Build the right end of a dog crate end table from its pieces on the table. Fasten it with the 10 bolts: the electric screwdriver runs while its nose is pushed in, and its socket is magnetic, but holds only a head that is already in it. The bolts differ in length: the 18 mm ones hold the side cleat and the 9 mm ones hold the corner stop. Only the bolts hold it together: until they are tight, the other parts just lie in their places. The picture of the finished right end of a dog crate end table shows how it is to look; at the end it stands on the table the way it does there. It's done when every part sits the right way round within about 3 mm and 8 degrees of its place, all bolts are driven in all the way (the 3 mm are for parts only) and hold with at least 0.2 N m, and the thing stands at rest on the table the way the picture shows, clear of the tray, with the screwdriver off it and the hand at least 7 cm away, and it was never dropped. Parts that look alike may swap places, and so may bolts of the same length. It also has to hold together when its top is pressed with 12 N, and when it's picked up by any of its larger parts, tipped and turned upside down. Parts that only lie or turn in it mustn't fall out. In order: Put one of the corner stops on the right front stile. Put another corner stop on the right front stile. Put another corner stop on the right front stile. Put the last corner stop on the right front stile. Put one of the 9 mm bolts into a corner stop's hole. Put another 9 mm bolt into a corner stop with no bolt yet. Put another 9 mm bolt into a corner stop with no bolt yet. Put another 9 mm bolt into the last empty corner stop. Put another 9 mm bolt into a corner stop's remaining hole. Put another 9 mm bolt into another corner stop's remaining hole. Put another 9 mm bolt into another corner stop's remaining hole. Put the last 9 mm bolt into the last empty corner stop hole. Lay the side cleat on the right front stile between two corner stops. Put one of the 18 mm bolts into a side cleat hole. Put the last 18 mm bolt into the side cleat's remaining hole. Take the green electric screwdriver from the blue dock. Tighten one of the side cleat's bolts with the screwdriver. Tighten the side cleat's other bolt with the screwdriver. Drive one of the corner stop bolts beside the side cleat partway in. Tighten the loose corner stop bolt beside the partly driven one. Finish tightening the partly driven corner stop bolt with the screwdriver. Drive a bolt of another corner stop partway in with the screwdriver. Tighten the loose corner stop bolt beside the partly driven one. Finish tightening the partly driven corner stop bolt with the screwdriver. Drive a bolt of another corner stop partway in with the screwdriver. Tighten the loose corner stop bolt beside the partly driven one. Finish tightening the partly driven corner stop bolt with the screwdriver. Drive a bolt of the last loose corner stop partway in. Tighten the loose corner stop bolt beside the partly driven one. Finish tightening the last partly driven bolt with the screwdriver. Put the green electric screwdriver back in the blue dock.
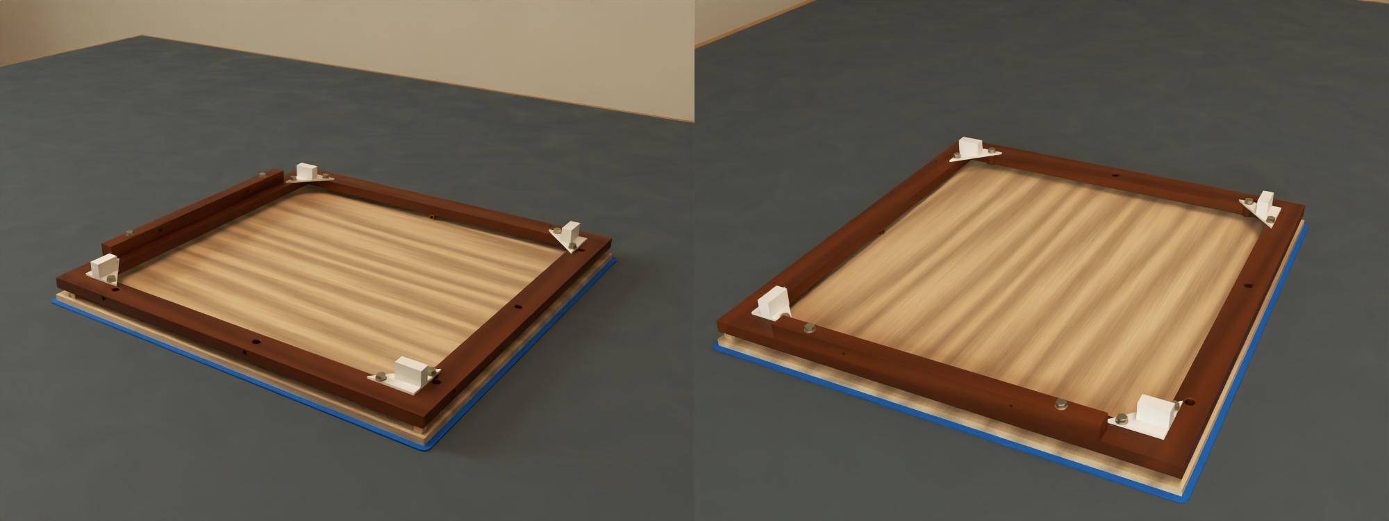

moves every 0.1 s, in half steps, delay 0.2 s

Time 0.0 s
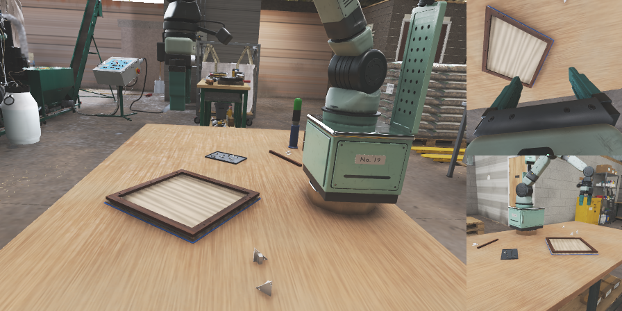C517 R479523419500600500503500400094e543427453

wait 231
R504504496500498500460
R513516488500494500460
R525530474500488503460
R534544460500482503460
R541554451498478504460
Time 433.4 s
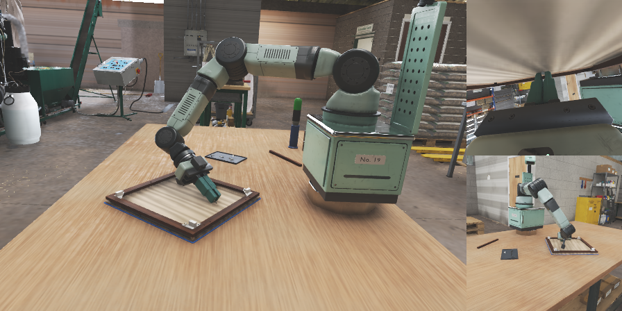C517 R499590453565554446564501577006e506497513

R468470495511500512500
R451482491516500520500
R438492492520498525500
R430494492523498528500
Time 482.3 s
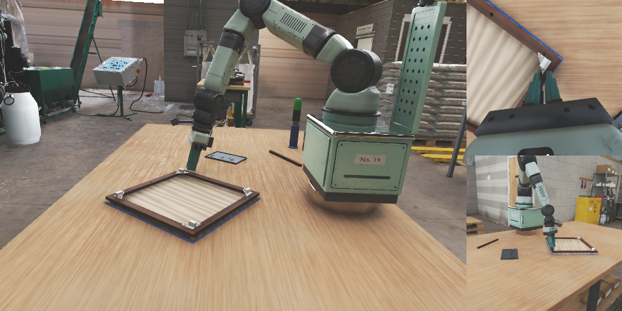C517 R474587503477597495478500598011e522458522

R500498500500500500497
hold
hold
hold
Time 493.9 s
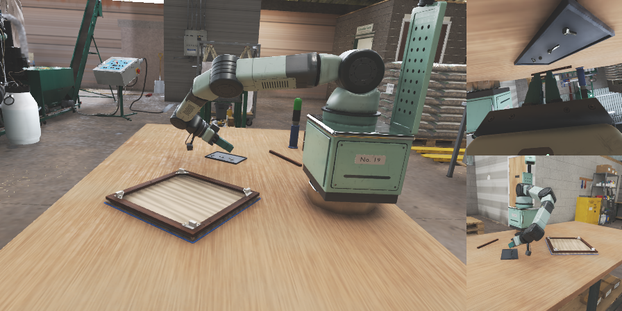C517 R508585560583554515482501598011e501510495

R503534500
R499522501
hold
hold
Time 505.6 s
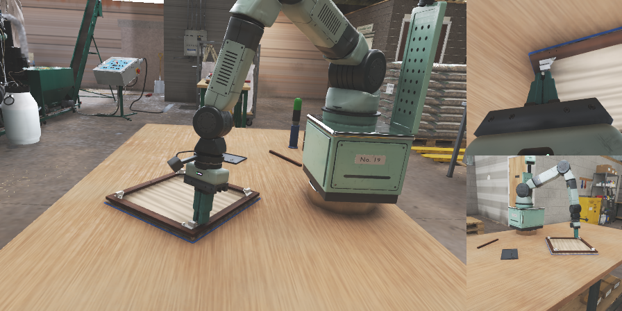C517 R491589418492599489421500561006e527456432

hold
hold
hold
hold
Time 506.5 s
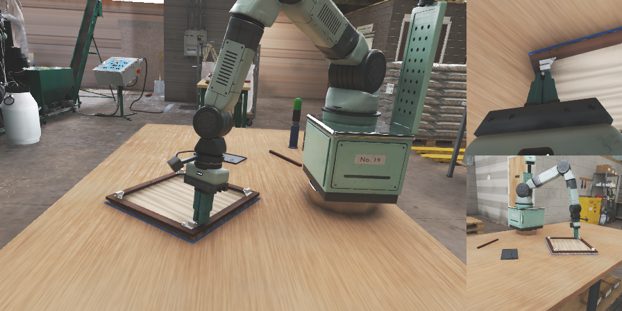C517 R491589418492599489421500561006e527456432

hold
hold
hold
hold
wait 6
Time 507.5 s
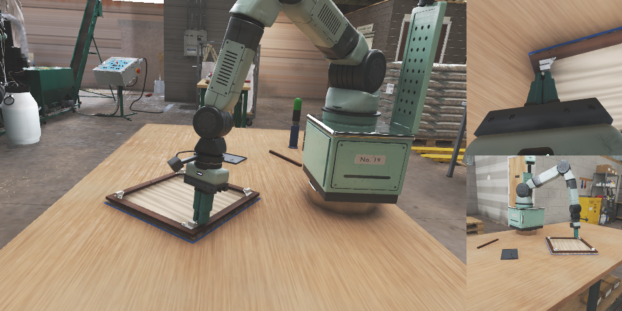C517 R491589418492599489421500561006e527456432

hold
hold
hold
hold
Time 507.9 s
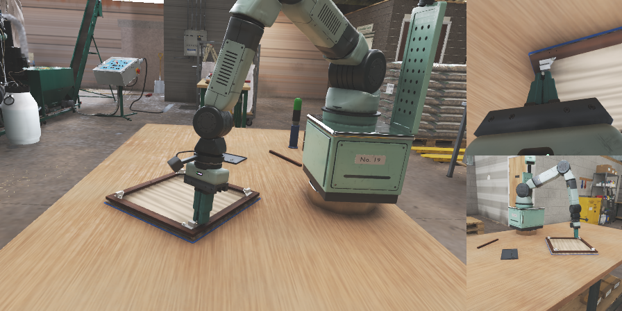C517 R491589418492599489421500561006e527456432

hold
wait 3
R500500500499500501500
R501500501497500503500
R501502501493500504500
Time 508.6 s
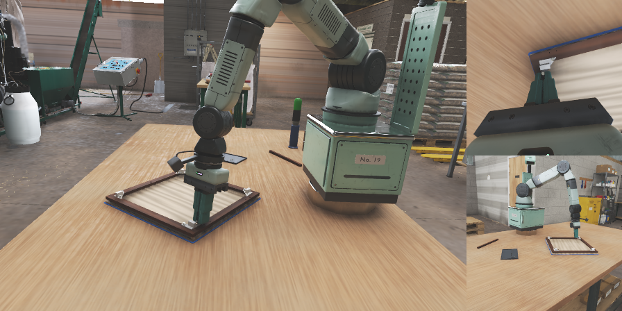C517 R491589418492599489421500561006e527456432

R501502501491500505500
R501500501491500505500
R501502501493500507500
R500502503491500505500
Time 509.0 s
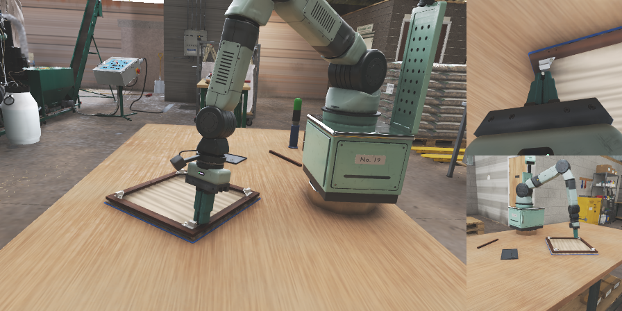C517 R491590418489598485421500561006e522455440

R500502503491500505500
R499500501491500505500e468516577
R499498499494500505500
hold
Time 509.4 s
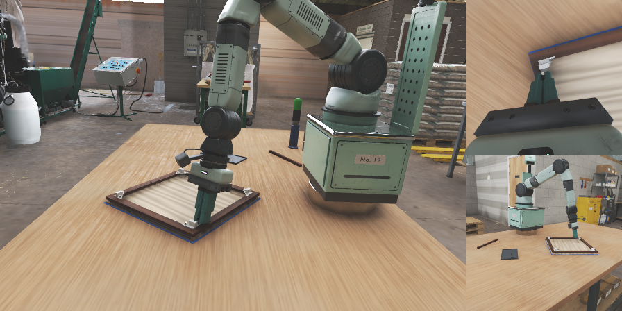C517 R491590419485597480421500561006e515457455

hold
hold
hold
hold
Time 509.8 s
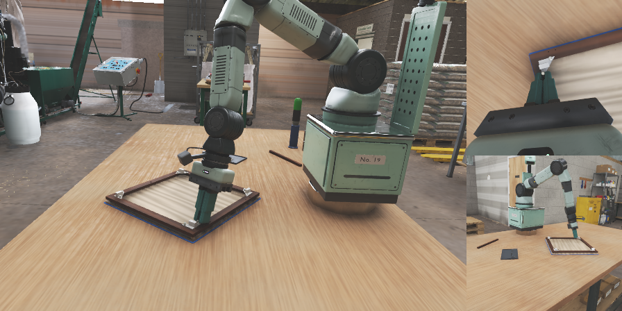C517 R491590419482596477421500561006e512458462

hold
hold
hold
hold
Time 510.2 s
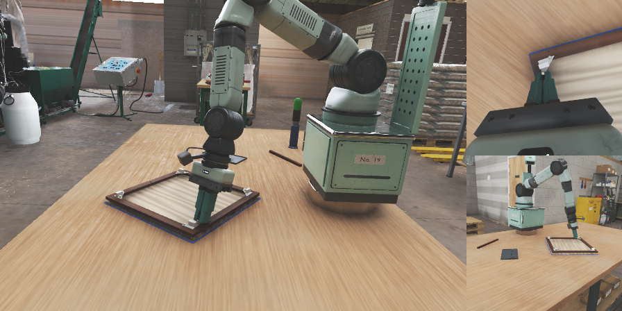C517 R491590419482596477421500561006e512458462

hold
hold
hold
hold
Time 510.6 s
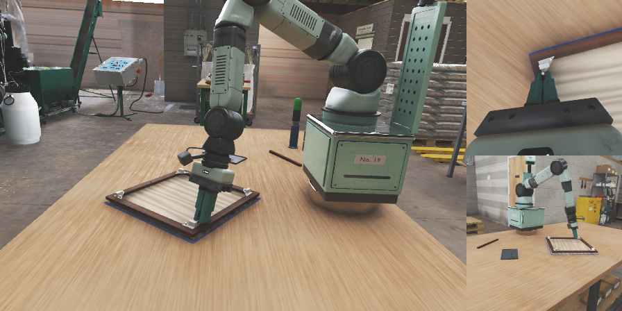C517 R491590419482596477421500561006e512458462

hold
hold
hold
hold
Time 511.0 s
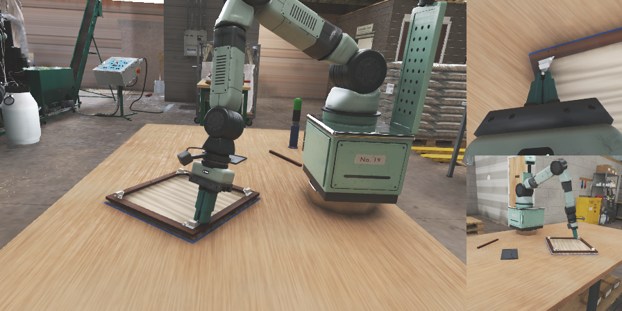C517 R491590419482596477421500561006e512458462

hold
hold
hold
hold
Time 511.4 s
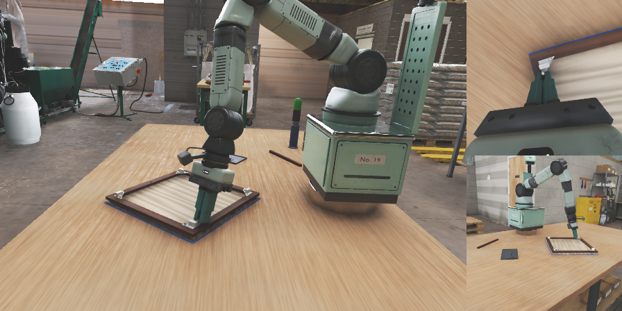C517 R491590419482596477421500561006e512458462

hold
R501500499
hold
hold
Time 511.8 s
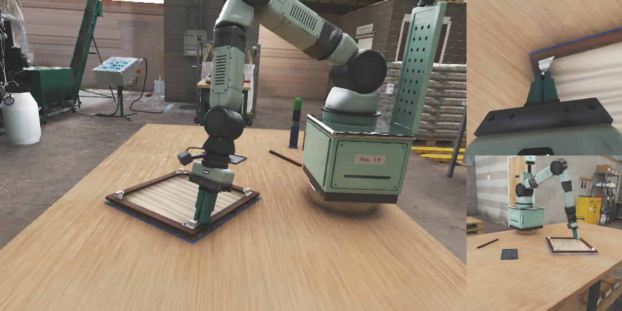C517 R491590419482596477421500561006e512458462

hold
hold
hold
hold
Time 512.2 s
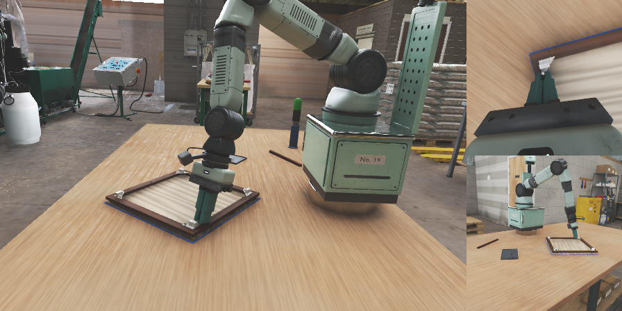C517 R491590419482596477421500561006e512458462

hold
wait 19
R499500501
hold
hold
